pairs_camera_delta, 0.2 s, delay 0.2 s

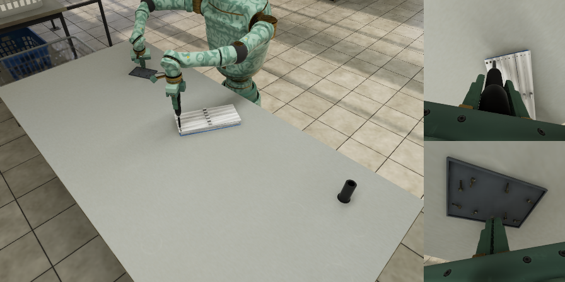R -419 -459 1805, -5 46 89, -98 13 -12, 2. L -155 -165 1313, 2 72 69, 18 -68 71, 34. Base. Camera 965, -1 -72 -70

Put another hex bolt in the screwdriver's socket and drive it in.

R: position x=+31 y=+31 z=-60 rotation rx=-15.4 ry=-2.9 rz=-8.7 grip=-2 | L: position x=+1 y=+3 z=+4 rotation rx=+0.1 ry=-0.1 rz=+0.2 grip=-10 | base forward=+0 left=+0 turn_left=+0.0
